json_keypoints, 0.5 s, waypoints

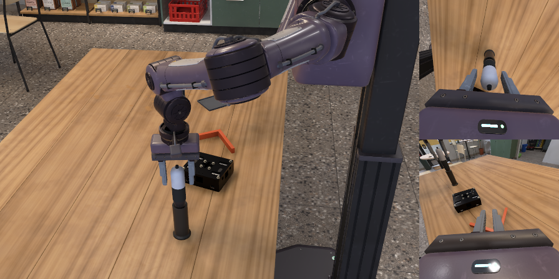R 342 -221 143, 56 72 -42, 79 -61 0, 14. L 395 274 181, 0 -2 -100, 99 17 0, 55. Base. Camera 144 1197 896, 15 -83 -53, -99 -17 -3
{"right": {"points": [275.1, -307.1, 192.6, 328.6, -210.5, 142.7, 355.6, -231.5, 142.7]}, "left": {"points": [394.6, 276.3, 300.6, 431.7, 279.9, 180.6, 358.2, 267.2, 180.7]}, "base": [0.0, 0.0, 0.000]}

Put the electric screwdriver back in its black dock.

{"right": {"points": [274.9, -307.2, 192.7, 328.3, -210.5, 142.8, 355.4, -231.5, 142.8]}, "left": {"points": [392.7, 274.9, 371.8, 429.9, 278.5, 251.8, 356.4, 265.8, 251.9]}}
